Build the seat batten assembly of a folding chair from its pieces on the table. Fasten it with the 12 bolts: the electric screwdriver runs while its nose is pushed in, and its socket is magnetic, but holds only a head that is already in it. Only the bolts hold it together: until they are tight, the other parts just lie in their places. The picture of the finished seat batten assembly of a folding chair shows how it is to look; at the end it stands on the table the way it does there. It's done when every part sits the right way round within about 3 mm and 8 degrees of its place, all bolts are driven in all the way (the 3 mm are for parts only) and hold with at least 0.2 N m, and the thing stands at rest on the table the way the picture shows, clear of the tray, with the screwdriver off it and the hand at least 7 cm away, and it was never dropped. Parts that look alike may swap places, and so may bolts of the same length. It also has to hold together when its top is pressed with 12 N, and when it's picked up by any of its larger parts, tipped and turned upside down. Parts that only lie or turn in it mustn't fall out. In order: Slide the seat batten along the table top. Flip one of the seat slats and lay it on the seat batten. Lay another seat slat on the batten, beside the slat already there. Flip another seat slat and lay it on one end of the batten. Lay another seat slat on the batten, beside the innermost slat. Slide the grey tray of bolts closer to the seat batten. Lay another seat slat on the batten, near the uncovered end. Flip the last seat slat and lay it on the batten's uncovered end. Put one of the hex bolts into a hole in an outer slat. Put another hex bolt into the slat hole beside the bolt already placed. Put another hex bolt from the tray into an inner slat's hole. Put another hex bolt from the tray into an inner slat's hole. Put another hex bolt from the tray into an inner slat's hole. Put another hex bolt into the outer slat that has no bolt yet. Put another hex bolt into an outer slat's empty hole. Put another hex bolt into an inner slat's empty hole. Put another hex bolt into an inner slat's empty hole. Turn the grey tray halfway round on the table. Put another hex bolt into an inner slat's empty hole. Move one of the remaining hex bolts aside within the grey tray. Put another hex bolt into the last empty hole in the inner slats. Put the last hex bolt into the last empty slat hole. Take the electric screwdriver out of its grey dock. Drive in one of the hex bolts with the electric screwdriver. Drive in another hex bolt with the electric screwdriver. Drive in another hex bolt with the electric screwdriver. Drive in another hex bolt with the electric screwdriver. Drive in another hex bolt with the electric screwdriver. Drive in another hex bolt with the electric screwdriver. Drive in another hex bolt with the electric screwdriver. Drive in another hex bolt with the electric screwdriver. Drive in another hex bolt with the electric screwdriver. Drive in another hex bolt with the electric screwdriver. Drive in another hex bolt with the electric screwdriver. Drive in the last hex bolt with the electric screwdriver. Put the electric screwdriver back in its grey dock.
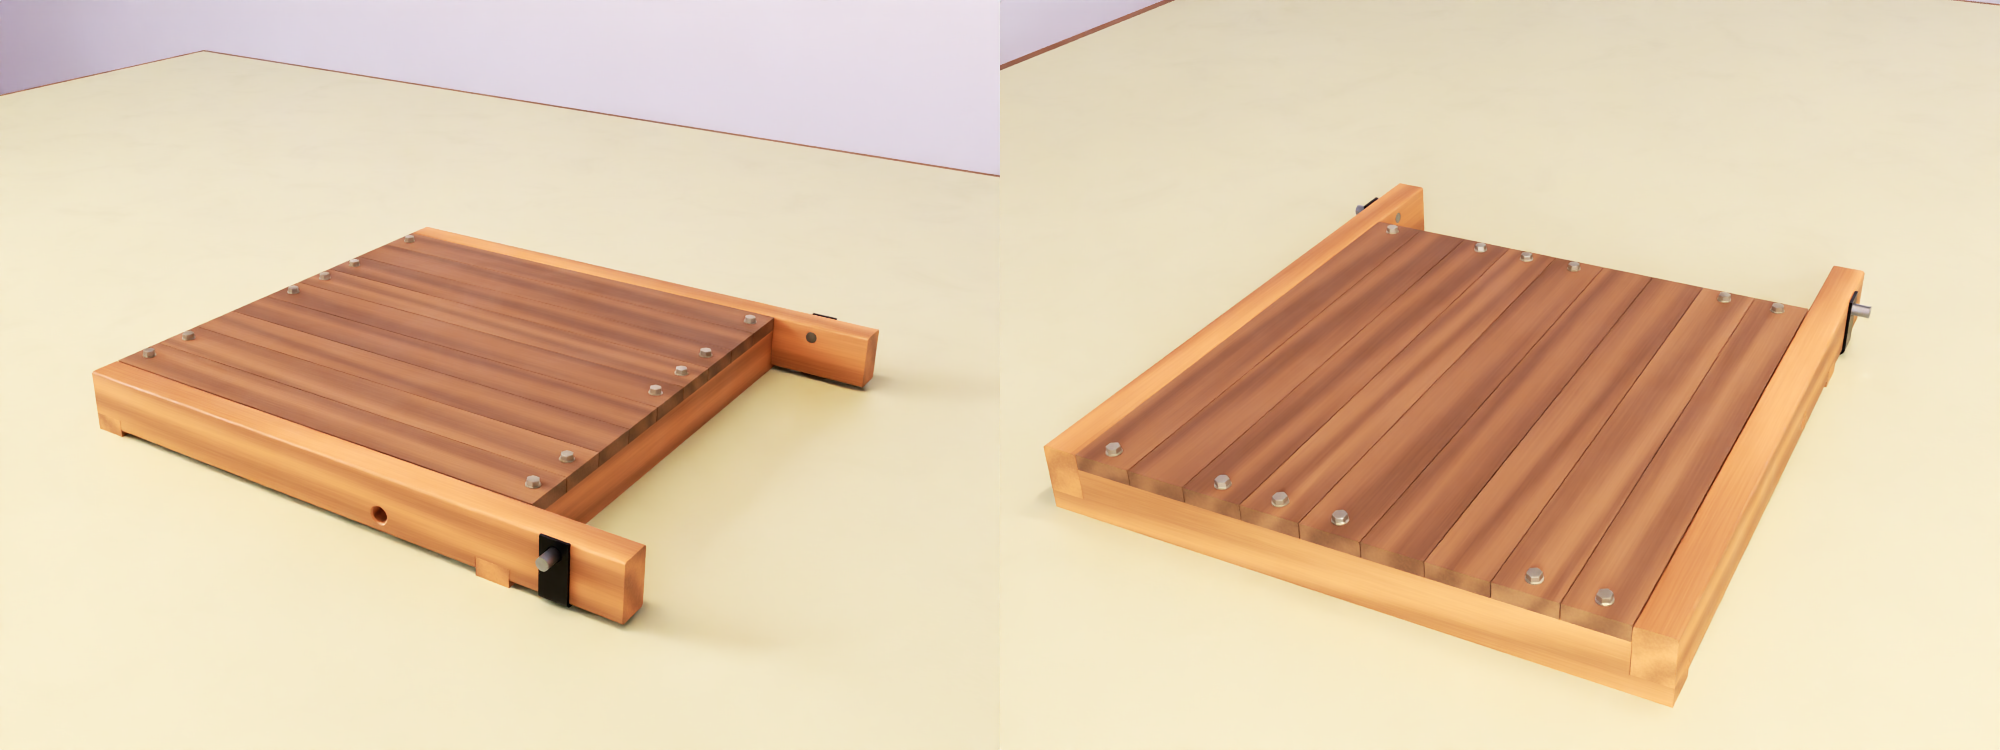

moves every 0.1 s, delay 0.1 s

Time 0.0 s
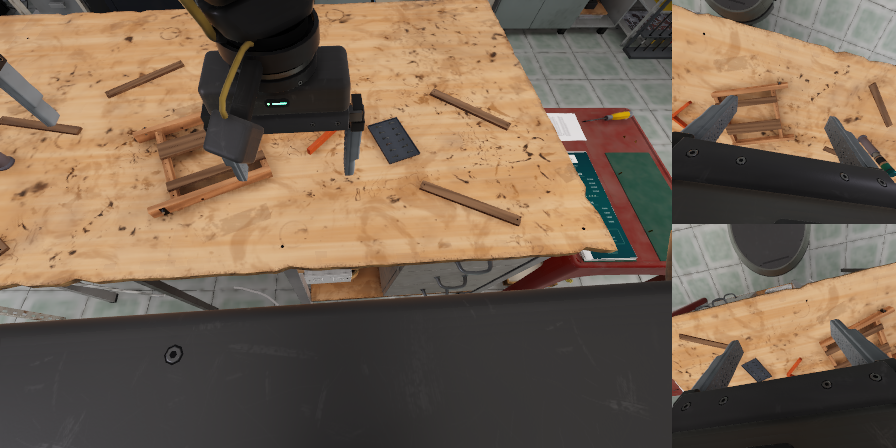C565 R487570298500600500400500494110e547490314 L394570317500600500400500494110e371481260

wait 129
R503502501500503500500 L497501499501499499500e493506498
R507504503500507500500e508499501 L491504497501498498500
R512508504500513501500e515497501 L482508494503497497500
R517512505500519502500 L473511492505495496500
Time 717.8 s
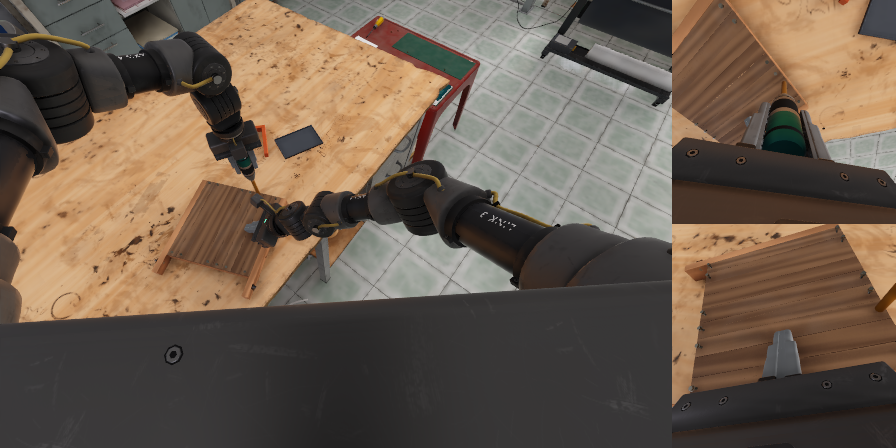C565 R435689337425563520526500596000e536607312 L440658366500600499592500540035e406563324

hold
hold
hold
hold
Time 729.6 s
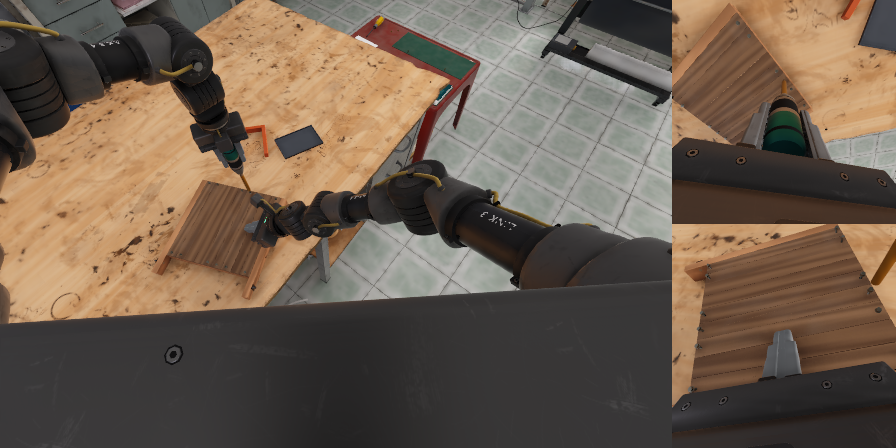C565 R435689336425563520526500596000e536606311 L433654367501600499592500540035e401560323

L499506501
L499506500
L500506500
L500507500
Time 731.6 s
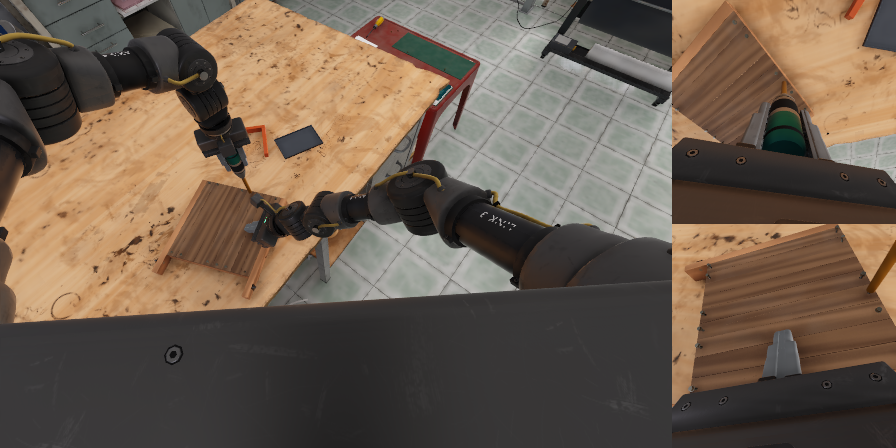C565 R435689336425563520526500596000e536607312 L433658368500600499592500540035e402562323

L499506500
hold
L499506500
hold
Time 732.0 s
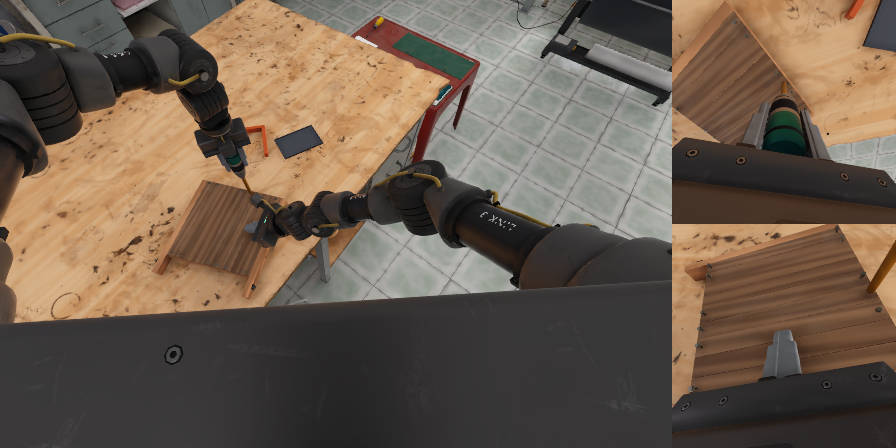C565 R435689336425563520526500596000e536607312 L433658368500600499592500540035e402562323

L500507500
hold
hold
L499506500
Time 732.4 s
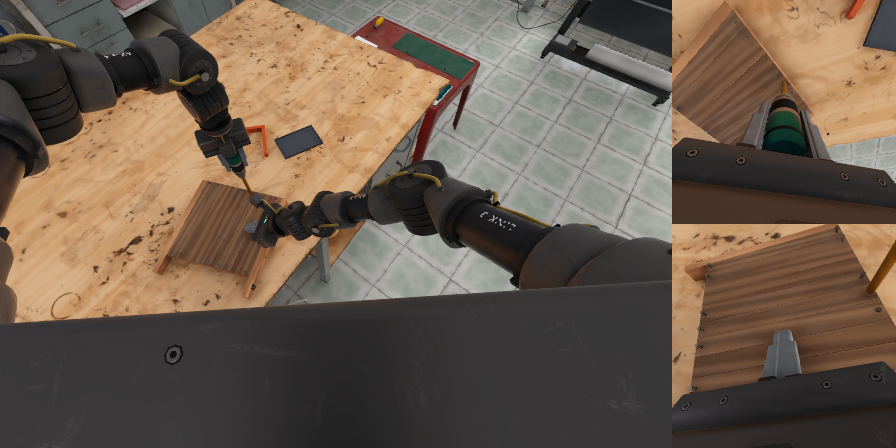C565 R435689337425563520526500596000e536607312 L433658368500600499592500540035e403562323

hold
L499506500
hold
L500507500
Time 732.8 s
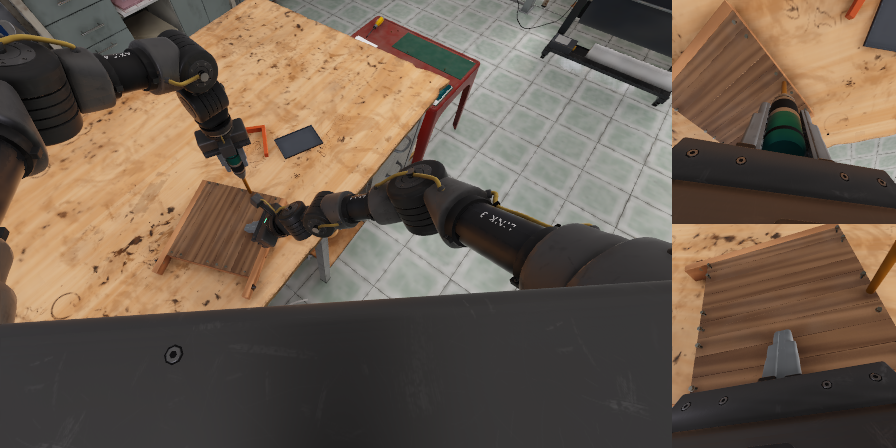C565 R435689336425563520526500596000e536606312 L433658368500600499592500540035e402563323

hold
hold
hold
L499506500
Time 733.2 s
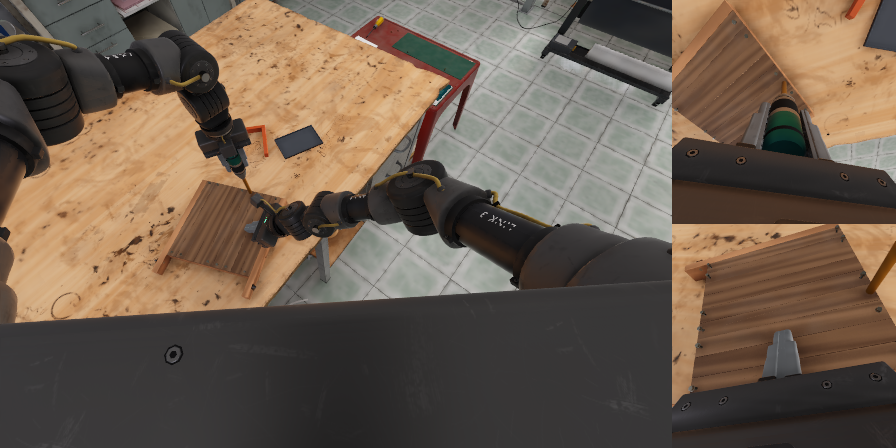C565 R435689337425563520526500596000e536607312 L433658368500600499592500540035e403563323

hold
L499506500
L499507500
hold
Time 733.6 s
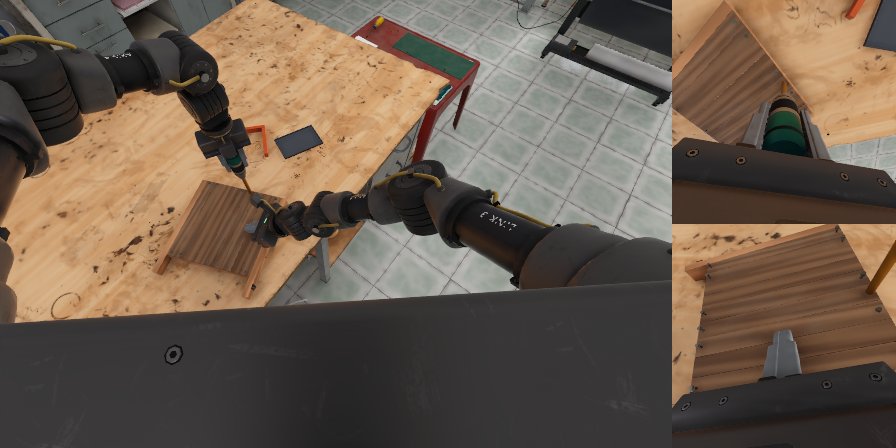C565 R435689336425563520526500596000e536607312 L433658368500600499592500540035e402563323

hold
hold
hold
hold
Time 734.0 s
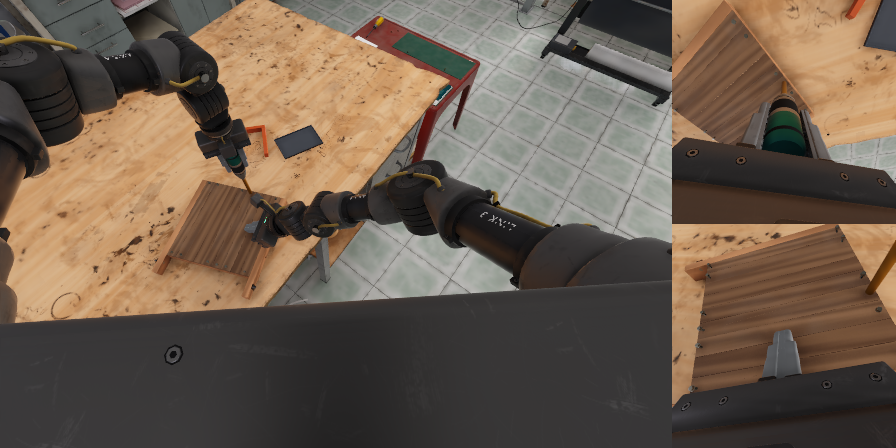C565 R435689336425563520526500596000e536607312 L433658368500600499592500540035e402563323

hold
hold
hold
L500507500
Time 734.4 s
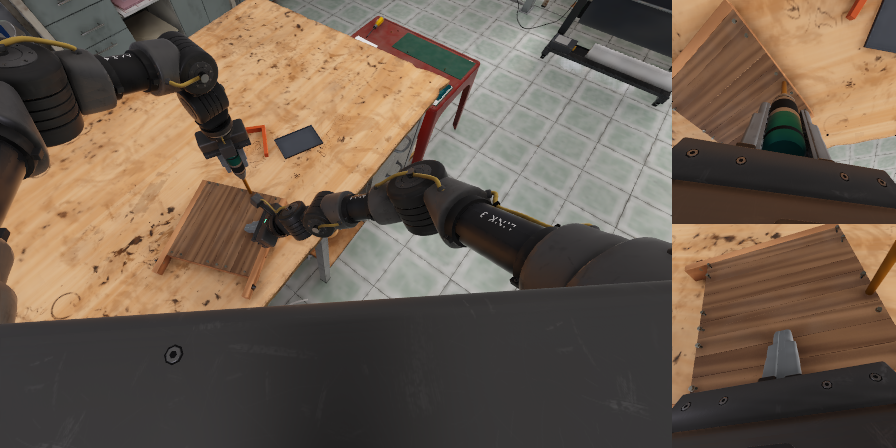C565 R435689336425563520526500596000e536607312 L433659368500600499592500540035e402563323

hold
hold
hold
hold
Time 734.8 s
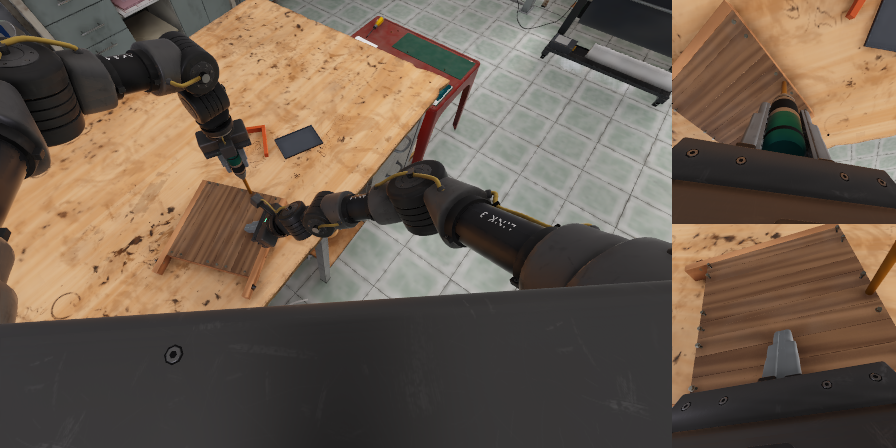C565 R435689337425563520526500596000e536607312 L433659368500600500592500540035e403563323

hold
hold
hold
Le497538491
hold
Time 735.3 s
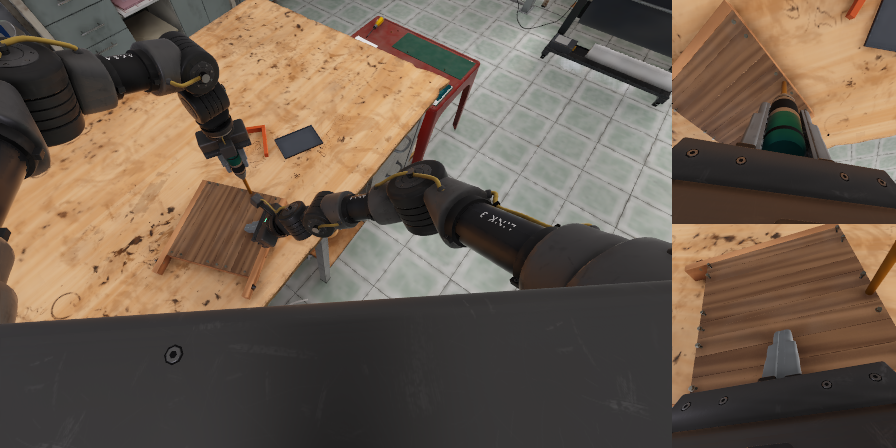C565 R435689337425563520526500596000e536607312 L433658368500600500592500540035e403563323

L498507500
hold
hold
hold
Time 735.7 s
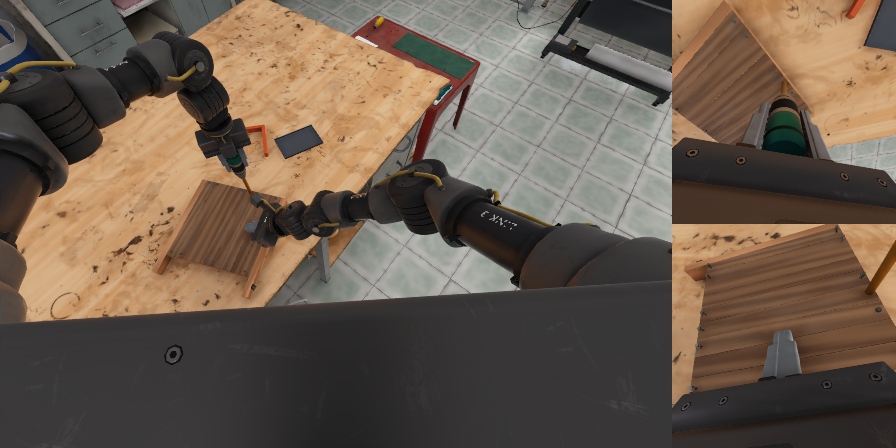C565 R435689337425563521526500596000e536606312 L433658368500600499592500540035e402571321

hold
hold
hold
hold
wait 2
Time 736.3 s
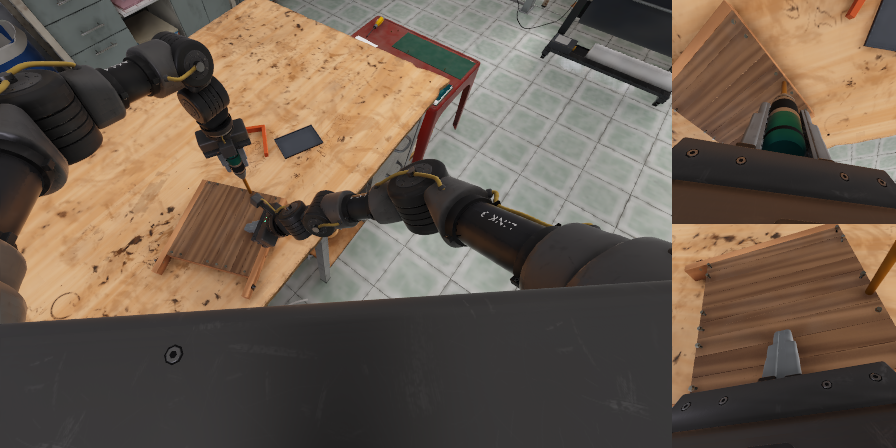C565 R435689337425563520526500596000e536606312 L433658368500600499592500540035e402571321

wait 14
L499506500
L500504500
L500502501e500496501
L498496501
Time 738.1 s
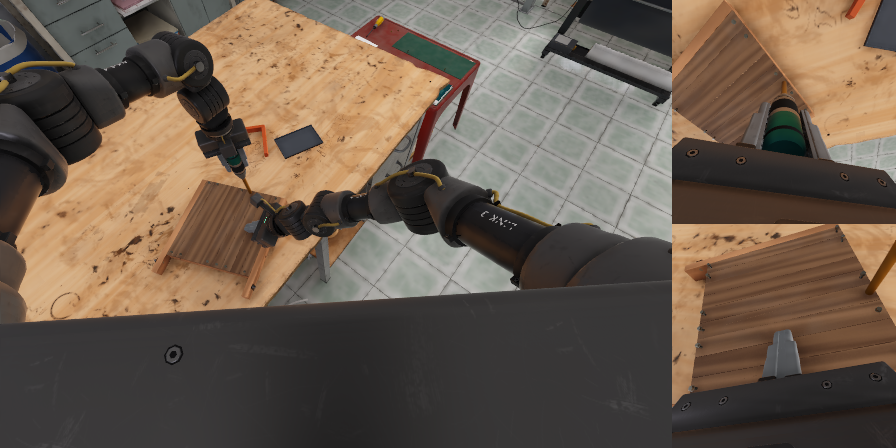C565 R435689336425563520526500596000e536606312 L433658368500600499592500540035e402570321

L496491502e496485501
L491486503e493480501
L487480504e492476502
Re497502497 L487483503e492479500
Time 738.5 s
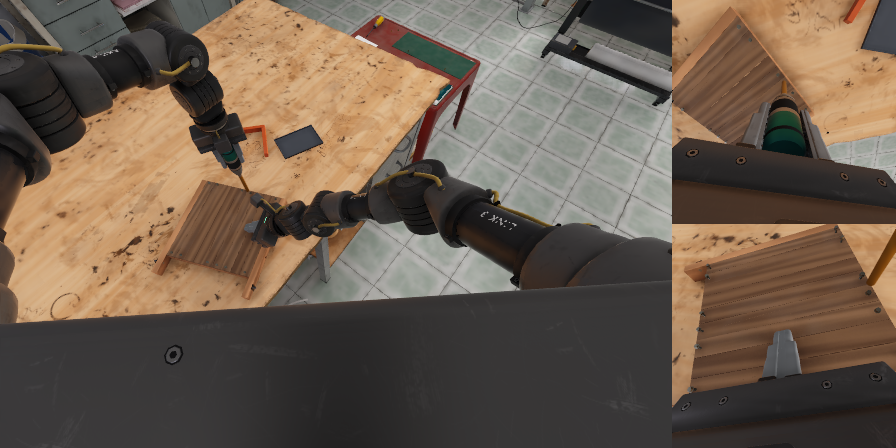C565 R435688336425563520526500596000e536606312 L430652368500600499592500540035e399563322

L488487503e494482500
hold
L497499501
hold
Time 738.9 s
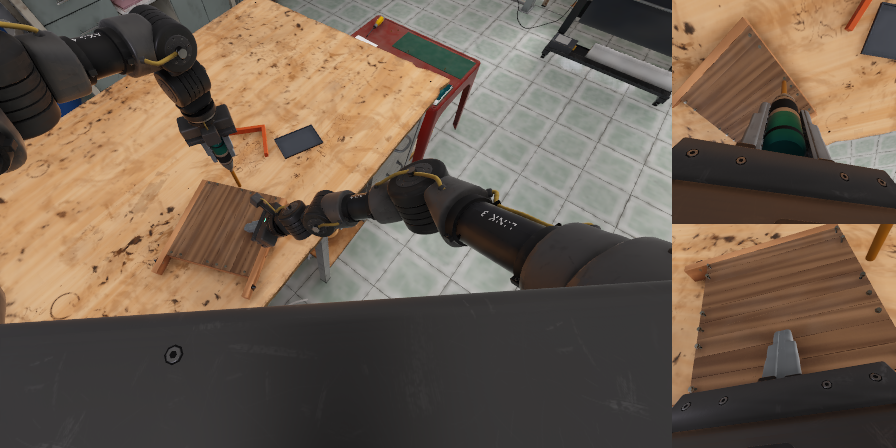C565 R435689336425563520526500596000e536606312 L427649369500600499592500540035e398559322

hold
hold
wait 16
L498503501
L498506501
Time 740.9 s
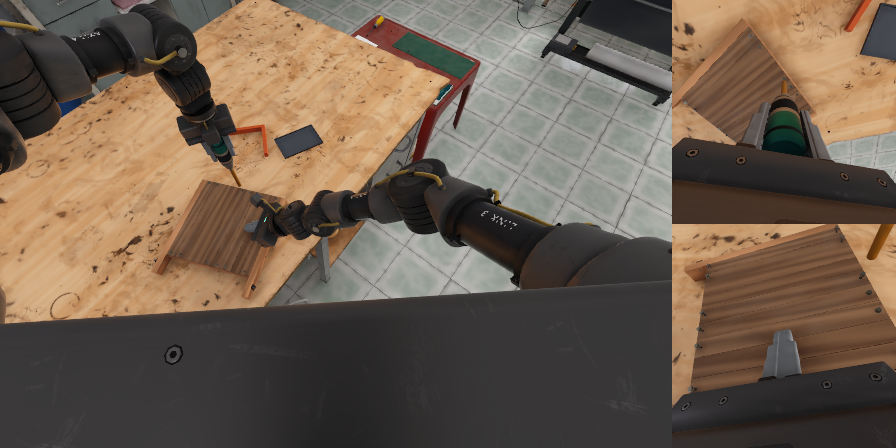C565 R435689336425563520526500596000e536606312 L427649369500600499592500540035e398559322

L498507501
L499505501
L499505501
L500506501
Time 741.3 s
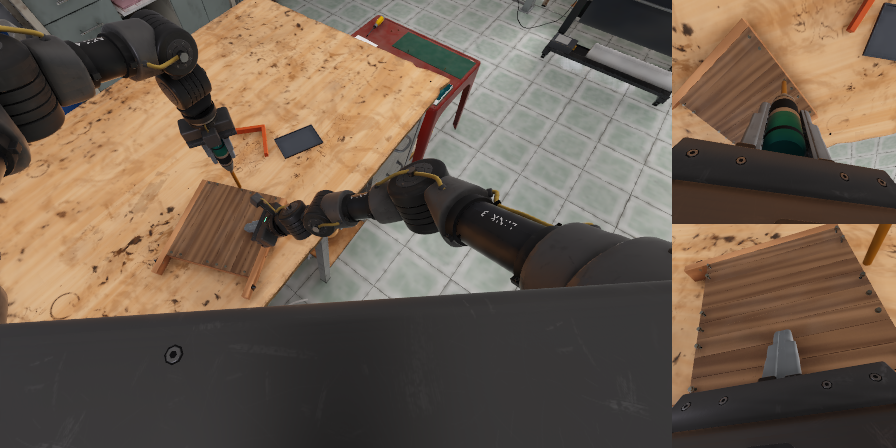C565 R435689336425563520526500596000e536606312 L427652369500600499592500540035e398560321

L500506501
L500506501
L499506501
L499506500
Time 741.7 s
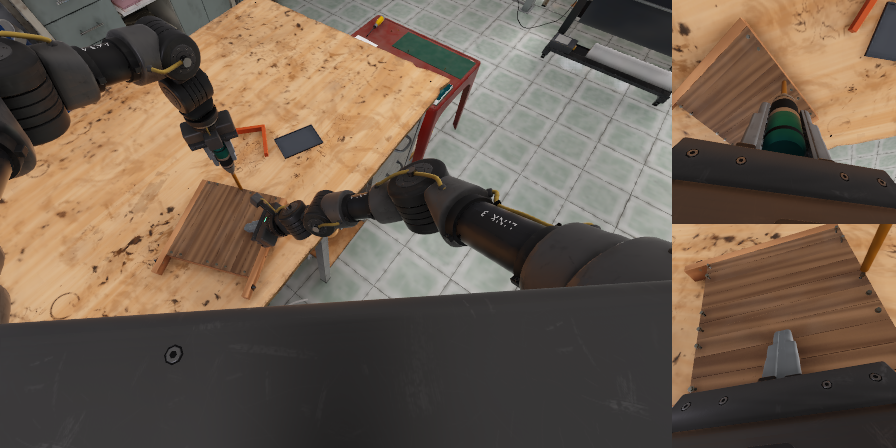C565 R435689336425563520526500596000e536606312 L427654369500600499592500540035e399562322

L500505500
L500506500
hold
L499505501
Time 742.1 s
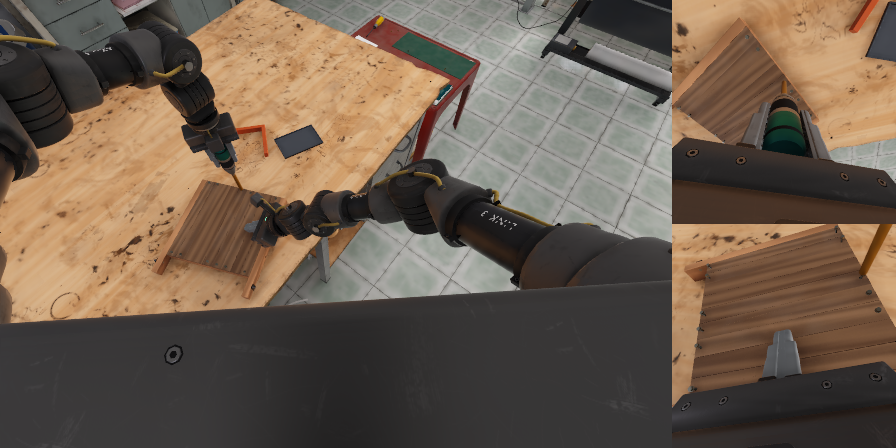C565 R435689337425563521526500596000e536606312 L427655369500600500592500540035e399563322

L499505500
L499506500
hold
hold
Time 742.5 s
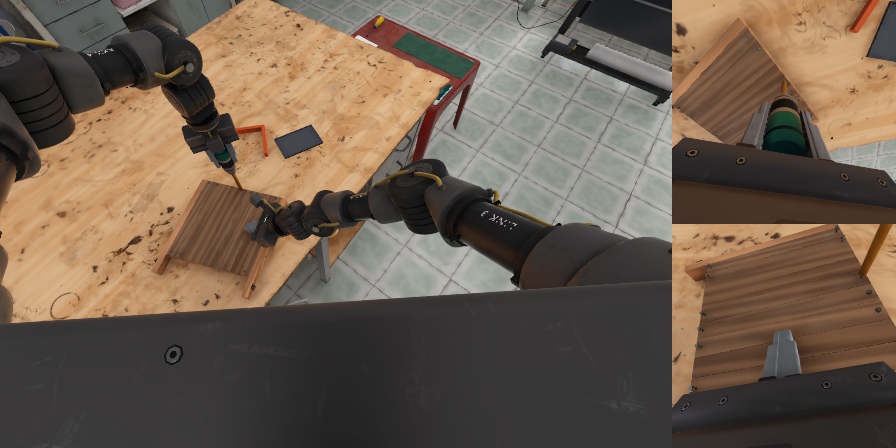C565 R435689336425563520526500596000e536606312 L426656369500600499592500540035e399563322

L500505500
L500506500
hold
L499506500
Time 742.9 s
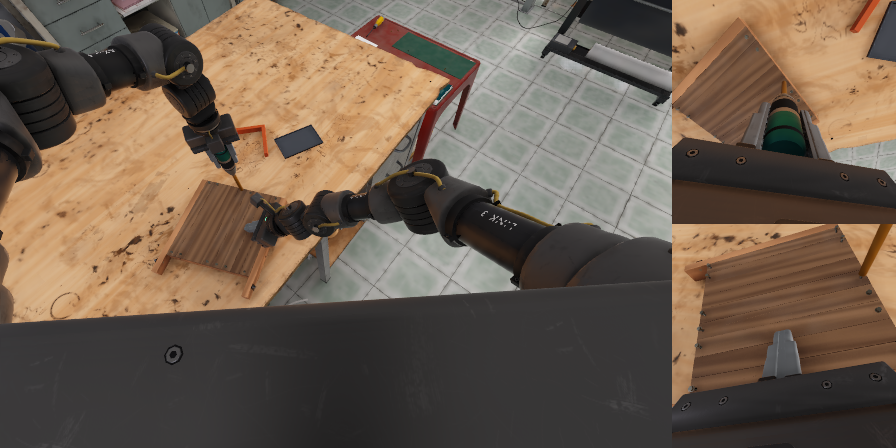C565 R435689336425563520526500596000e536606312 L427656369500600499592500540035e399563322

hold
L499506500
hold
L500506500
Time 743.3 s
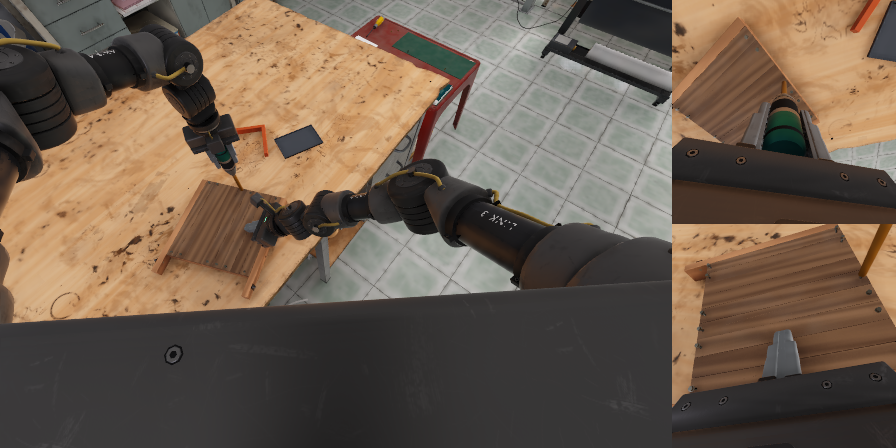C565 R435689337425563520526500596000e536606312 L426657370500600499592500540035e399564322

L500507500
hold
hold
hold
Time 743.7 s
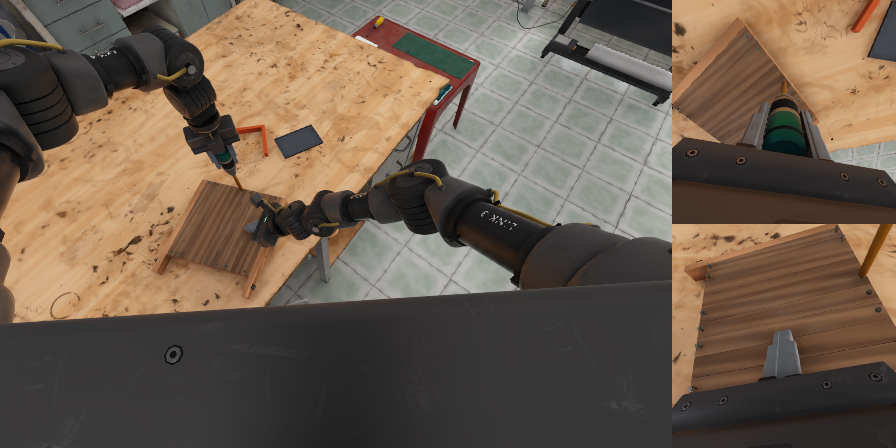C565 R435689337425563521526500596000e536606312 L427657370500600499592500540035e400564322

L499506500
hold
L499507500
hold
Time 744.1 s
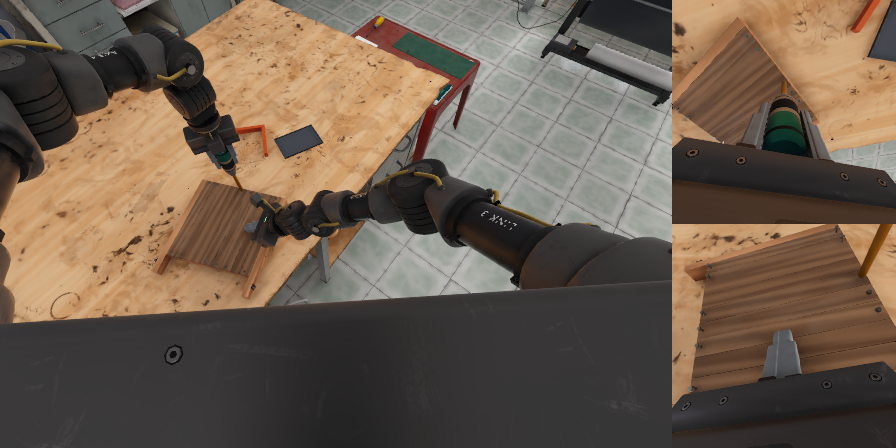C565 R435689337425563520526500596000e536606312 L426657370500600499592500540035e400564322

hold
hold
hold
hold
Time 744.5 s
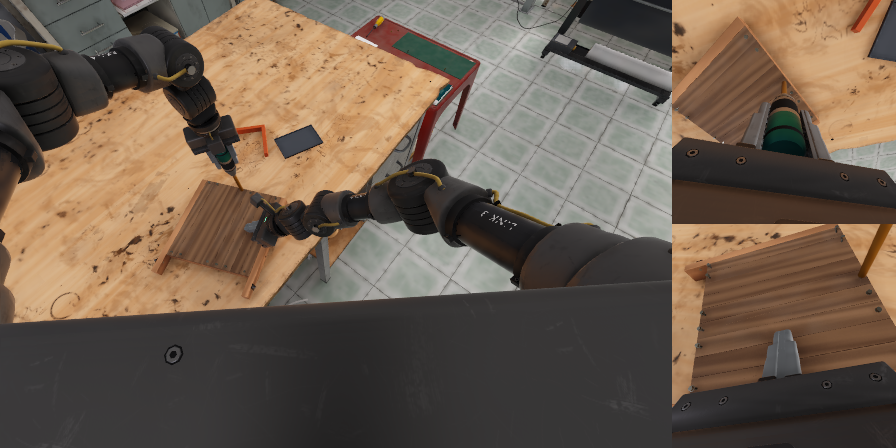C565 R435689337425563520526500596000e536606312 L426657370500600499592500540035e400564322

L499507500
hold
hold
hold
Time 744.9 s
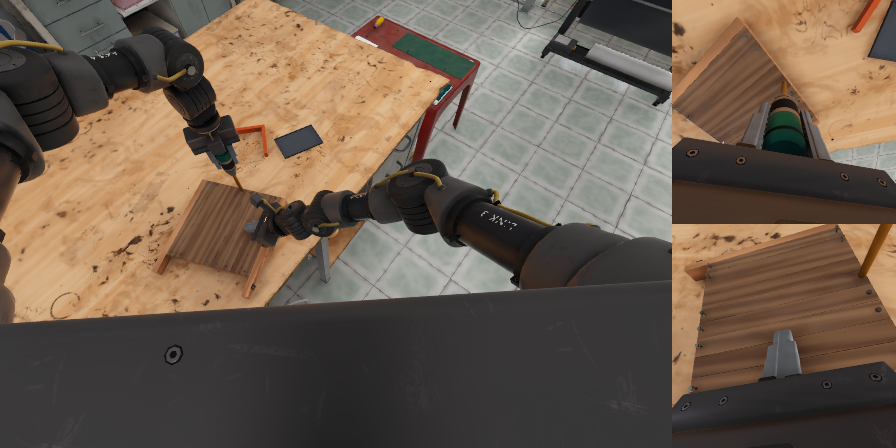C565 R435689337425563521526500596000e536606312 L426657370500600499592500540035e400564322

hold
hold
L500507500
hold
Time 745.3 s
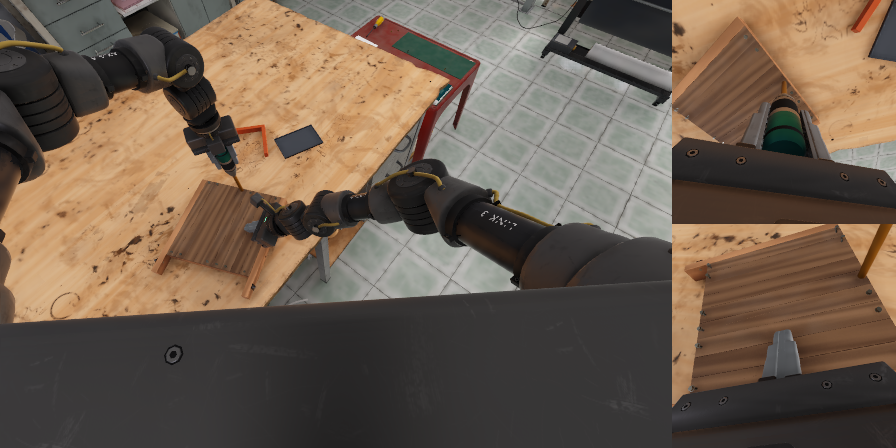C565 R435689337425563520526500596000e536606312 L426658370500600499592500540035e400564322

hold
hold
hold
L499507500
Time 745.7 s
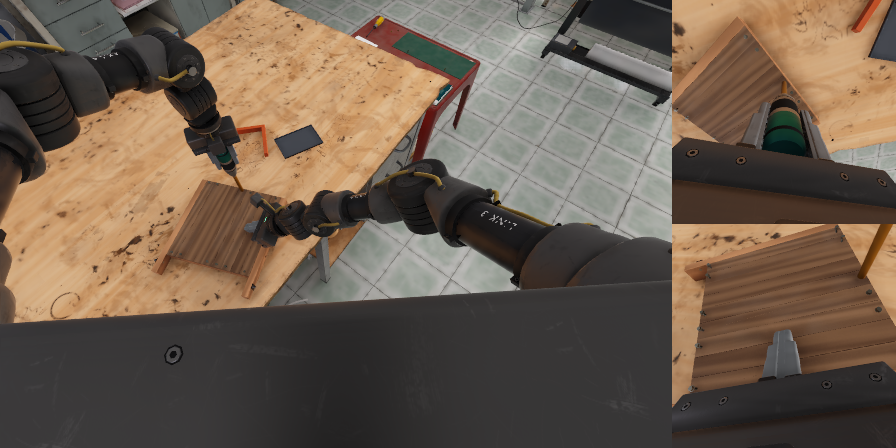C565 R435689337425563520526500596000e536606312 L427658370500600499592500540035e400564322

hold
hold
hold
hold
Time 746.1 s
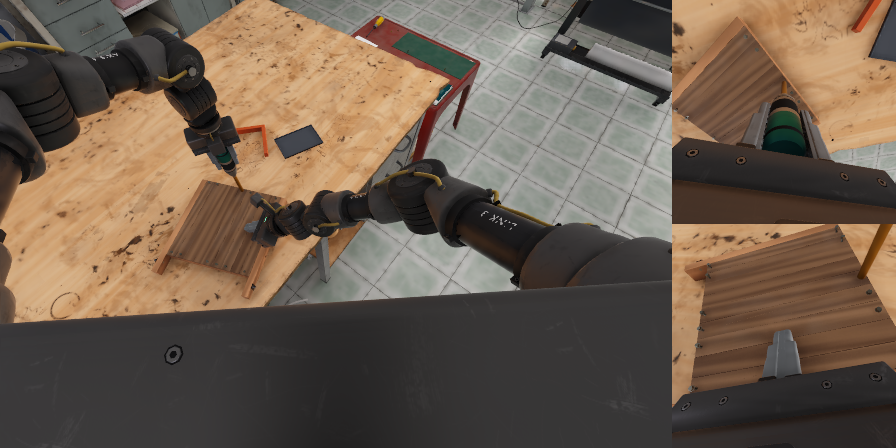C565 R435689337425563520526500596000e536606312 L426658370500600499592500540035e400564322

hold
hold
hold
L499507500
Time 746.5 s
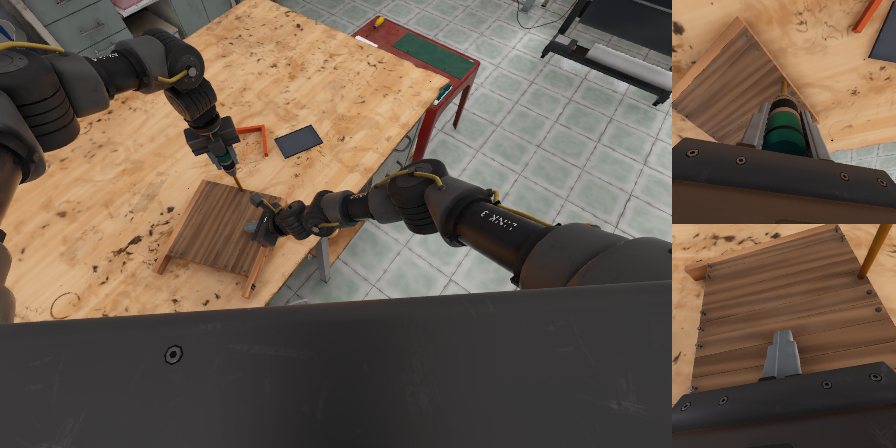C565 R435689337425563520526500596000e536606312 L426658370500600499591500540035e400565322

hold
hold
hold
hold
Le500530493
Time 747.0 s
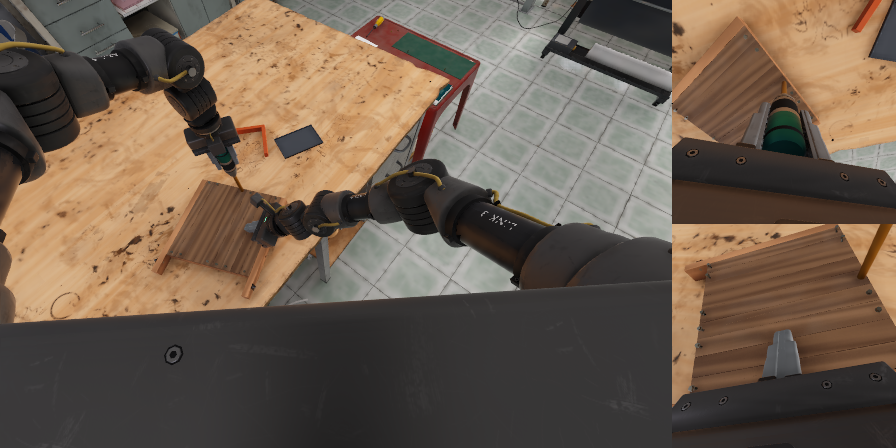C565 R435689337425563520526500596000e536606312 L426658370500600499592500540035e400565322

hold
hold
hold
hold
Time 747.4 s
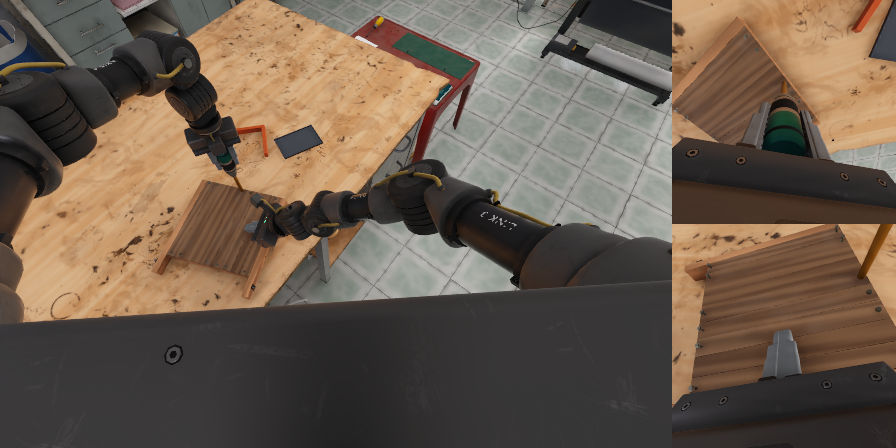C565 R435689336425563520526500596000e536606312 L426658370500600499592500540035e400571320

hold
hold
hold
hold
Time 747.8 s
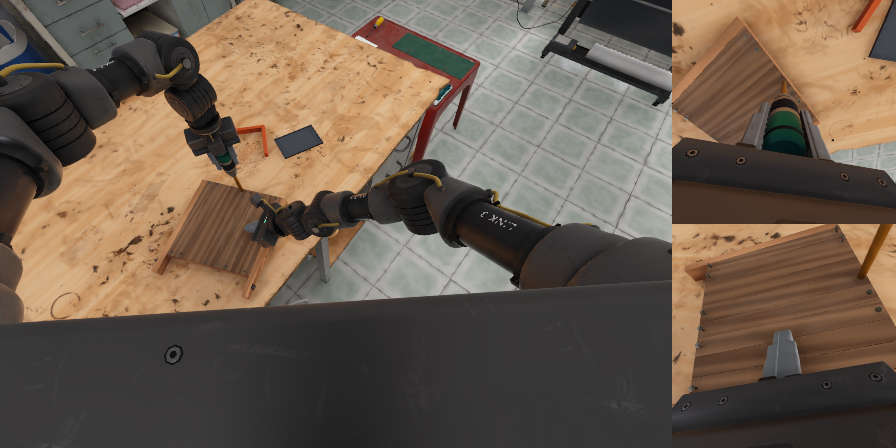C565 R435689337425563520526500596000e536606312 L426658370500600499592500540035e399571320

hold
hold
hold
hold
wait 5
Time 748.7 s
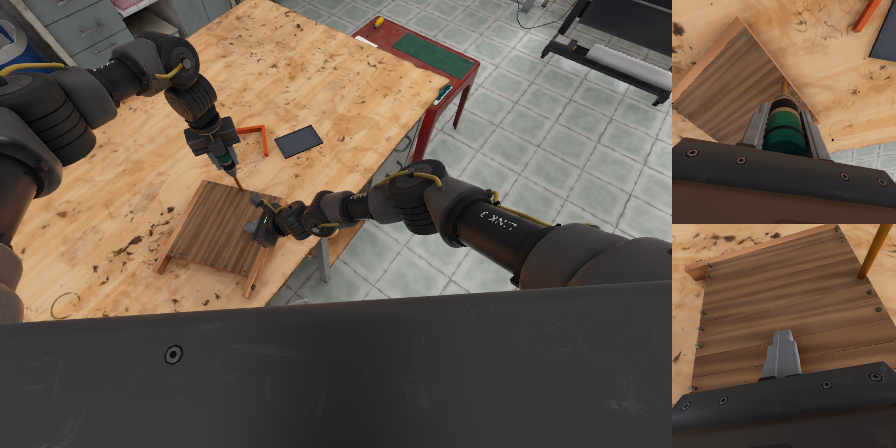C565 R435689337425563520526500596000e536606312 L426658370500600499592500540035e399571320

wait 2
L499506501
L499504501
L499500502e499494501
L498496502
L493492503e495487501
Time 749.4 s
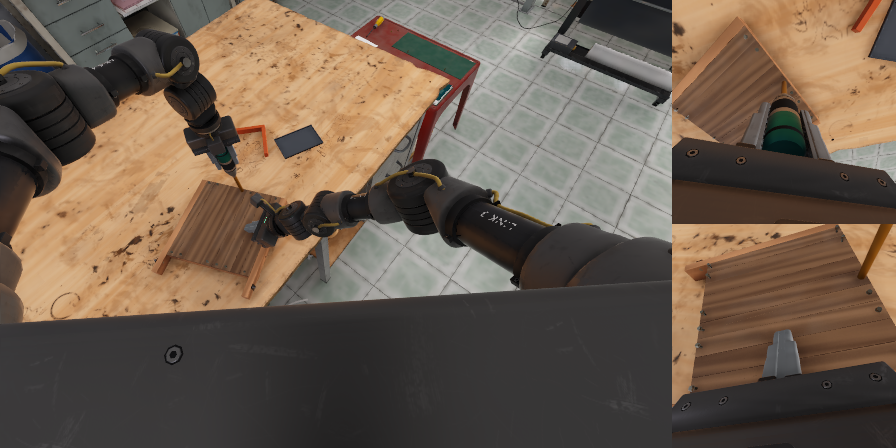C565 R435689336425563520526500596000e536606312 L426657370501600499592500540035e399569321

L486487505e492482500
L475483507e491477500
L471486507e491478499
L469490508e492480499
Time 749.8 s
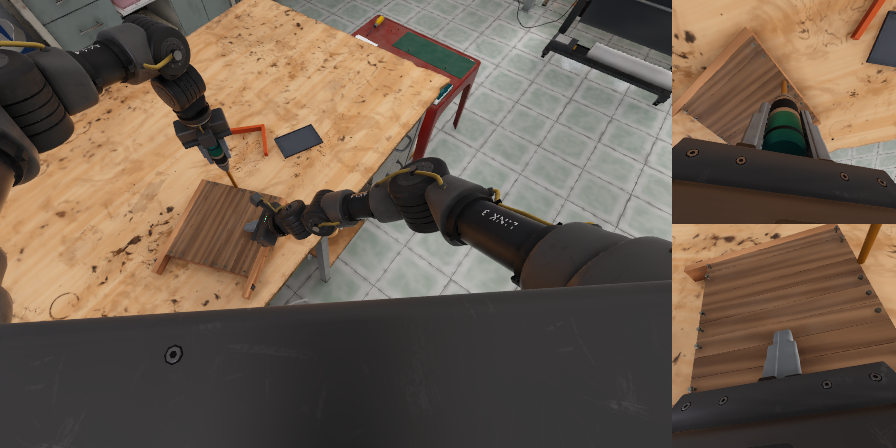C565 R435688336425563520526500596000e536606312 L421653371500600499592500540035e397564320

L470493508
L475494507
L484495505
L491497503
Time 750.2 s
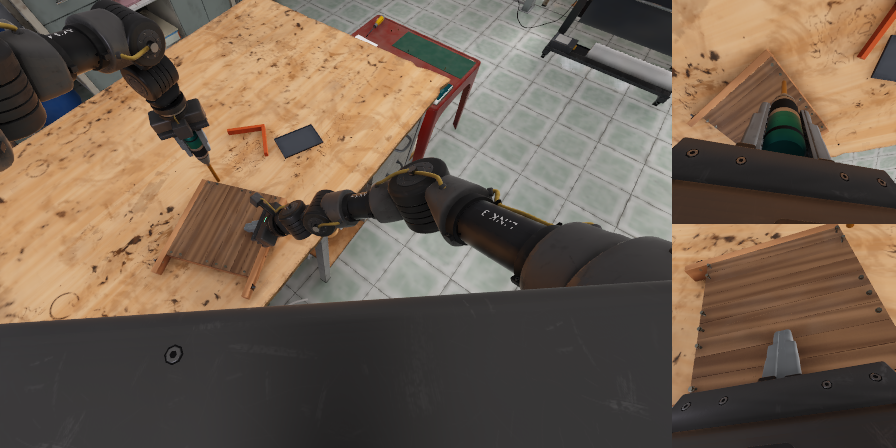C565 R435688336425563520526500596000e536606312 L409649374501600499592500540035e394558320

hold
hold
hold
hold
hold
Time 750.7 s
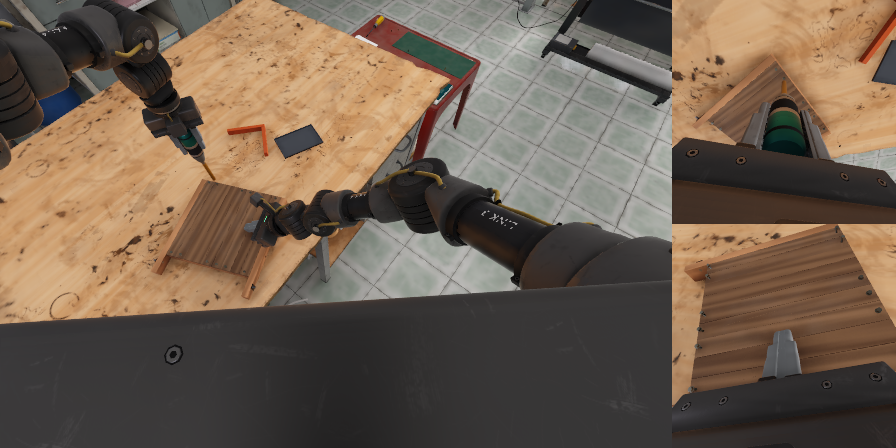C565 R435688336425563520526500596000e536606312 L407648374500600499592500540035e394557320

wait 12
L499503501
L498506502
L498507502
L499507501
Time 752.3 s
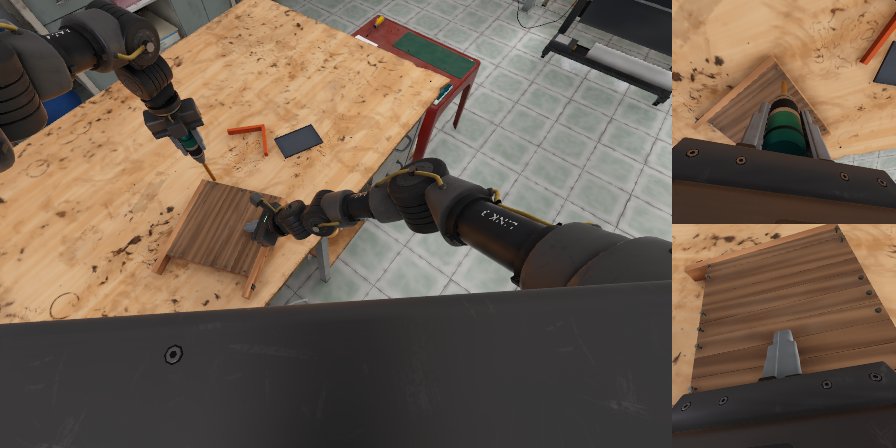C565 R435688336425563520526500596000e536606312 L407650375501600499592500540035e395559320

L499506501
L499506501
L499506501
L500507500
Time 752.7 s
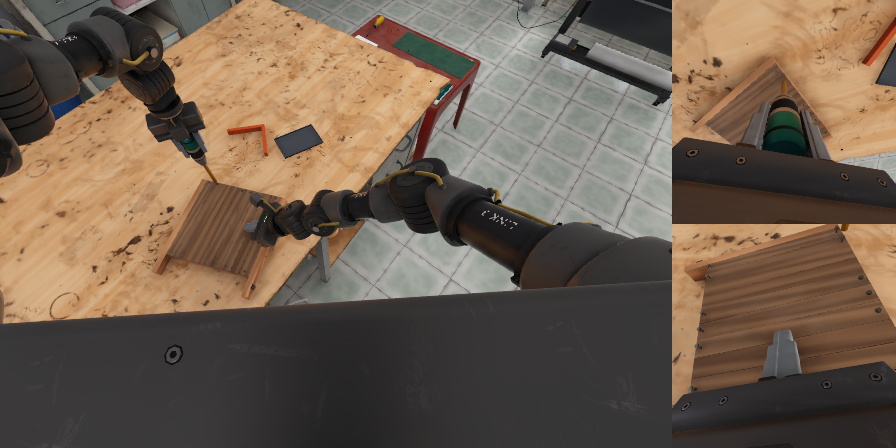C565 R435688336425563520526500596000e536606312 L407653375500600499592500540035e396561321

L500506501
L500506501
L500506501
L500507500
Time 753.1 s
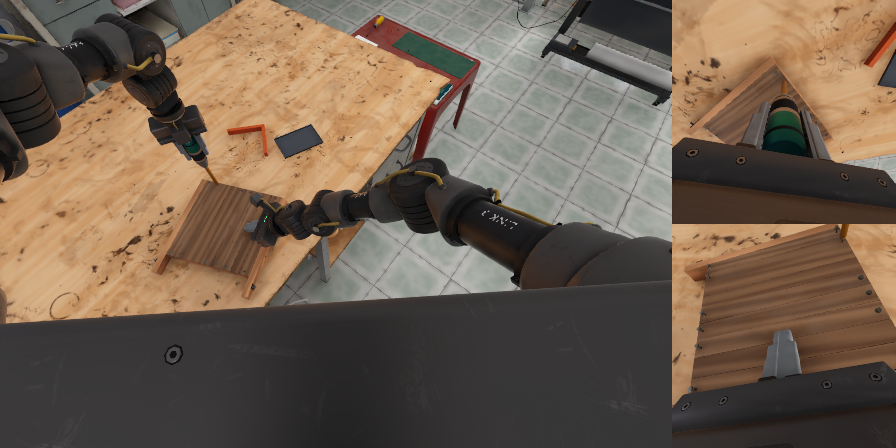C565 R435688336425563520526500596000e536606312 L407655375500600499592500540035e397562321

hold
L499505500
L499505501
hold
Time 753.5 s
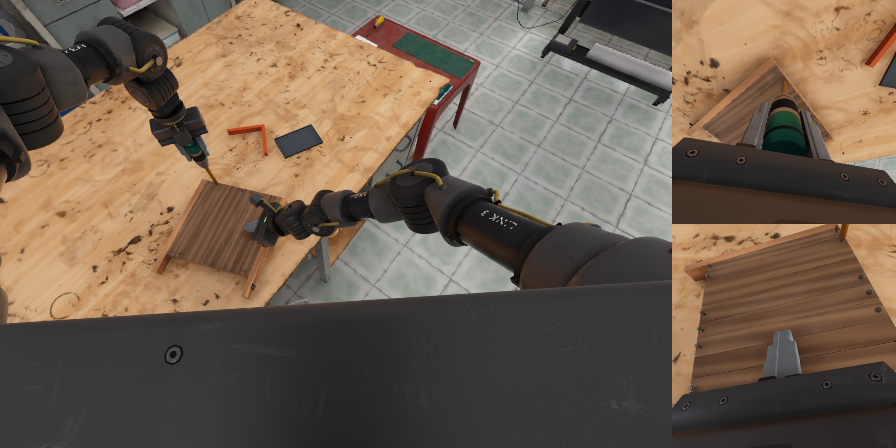C565 R435688337425563520526500596000e536606312 L407656375500600499592500540035e397563321

L500505501
L500506500
hold
hold
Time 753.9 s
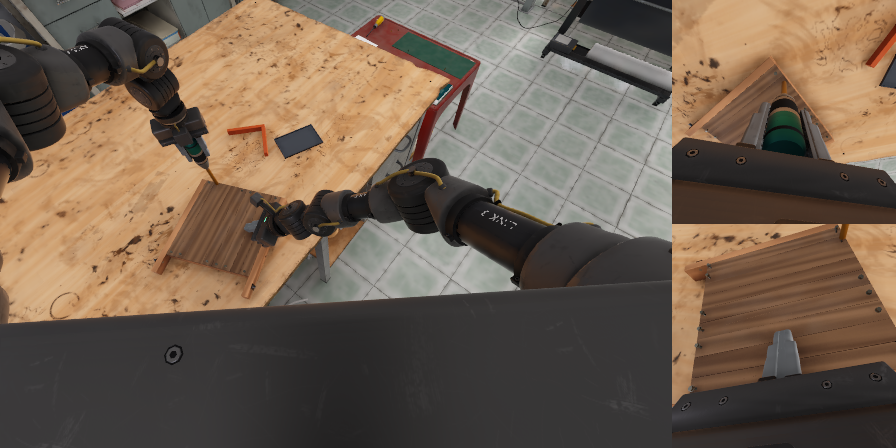C565 R435688337425563520526500596000e536606312 L407656375500600499592500540035e397563321

L499505501
L499506501
hold
L500506500
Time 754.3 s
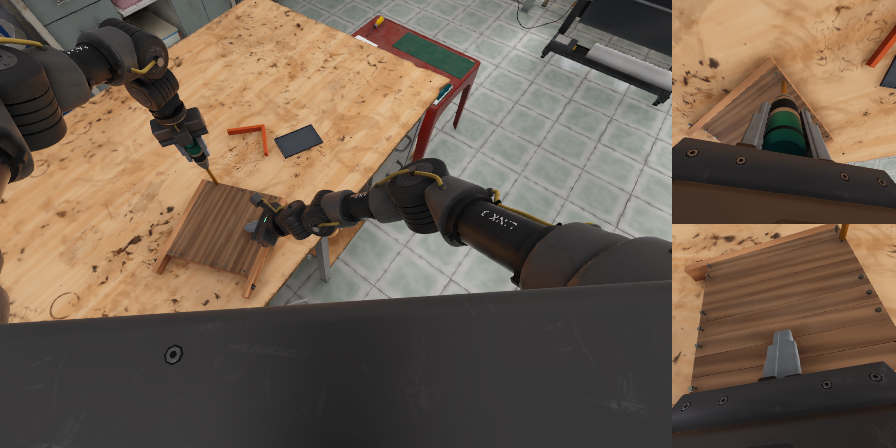C565 R435688337425563520526500596000e536606312 L407657375500600499592500540035e397563321

hold
L499506501
L499506501
hold
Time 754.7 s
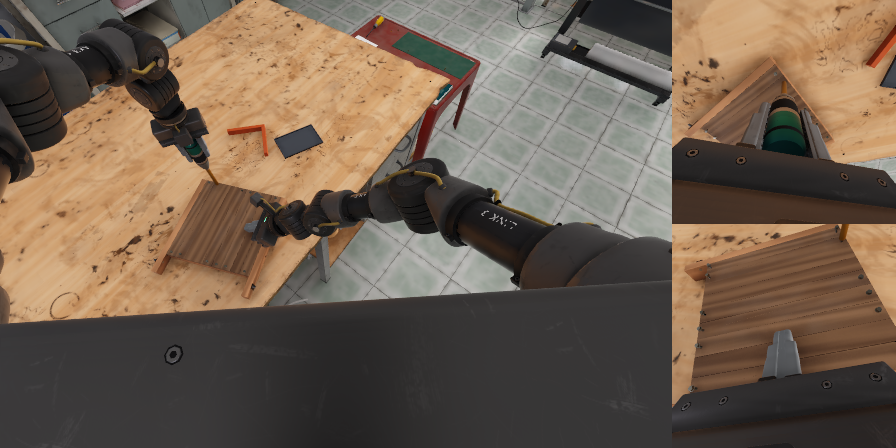C565 R435688337425563520526500596000e536606312 L407657375500600499592500540035e397563321

hold
L499506500
hold
hold
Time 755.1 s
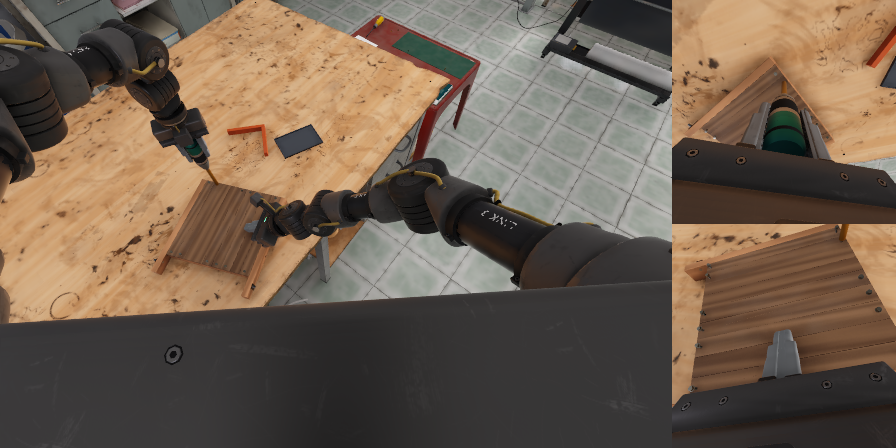C565 R435688337425563520526500596000e536606312 L407657375500600499592500540035e397563321

L499507501
hold
L500506501
hold
